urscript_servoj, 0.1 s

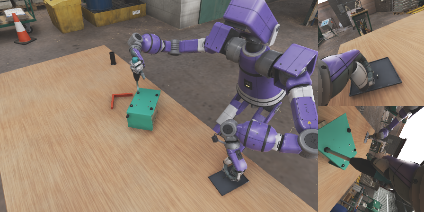R joints 59 66 -3 86 123 -71 -137, 568 -365 275, 89 28 -35, -32 94 -7, 0, tips 64 96 78, 21 32 78, 5 29 72, -11 24 53. L joints 87 49 -83 117 32 -112 157, 469 251 11, 28 -2 -96, -5 -100 0, 0, tips 18 -38 106, 19 -51 108, 7 -44 68, -10 -42 61. Torso joints 363. Base. Camera 1009 461 845, -46 -61 -65, -79 61 0
servoj([1.0276, 1.1463, -0.0582, 1.5044, 2.1530, -1.2437, -2.3857]) # right
rq_move(255) # right
set_thumb([0.064, 0.096, 0.078]) # right
set_index([0.021, 0.032, 0.078]) # right
set_middle([0.005, 0.029, 0.072]) # right
set_ring([-0.011, 0.024, 0.053]) # right
servoj([1.5120, 0.8487, -1.4428, 2.0476, 0.5665, -1.9477, 2.7401]) # left
rq_move(255) # left
set_thumb([0.018, -0.038, 0.106]) # left
set_index([0.019, -0.051, 0.108]) # left
set_middle([0.007, -0.044, 0.068]) # left
set_ring([-0.010, -0.042, 0.061]) # left
set_torso([0.363])
set_base([0.000, 0.000, 0.0000])

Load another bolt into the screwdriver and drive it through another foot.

servoj([1.0583, 1.1548, -0.0635, 1.5082, 2.1525, -1.2527, -2.3640]) # right
set_thumb([0.064, 0.095, 0.080]) # right
set_index([0.022, 0.032, 0.071]) # right
set_middle([0.005, 0.031, 0.066]) # right
set_ring([-0.011, 0.027, 0.051]) # right
servoj([1.5660, 0.8806, -1.4567, 2.1067, 0.5989, -1.9402, 2.7122]) # left
set_thumb([0.017, -0.039, 0.106]) # left
set_index([0.019, -0.050, 0.107]) # left
set_middle([0.007, -0.044, 0.069]) # left
set_torso([0.361])
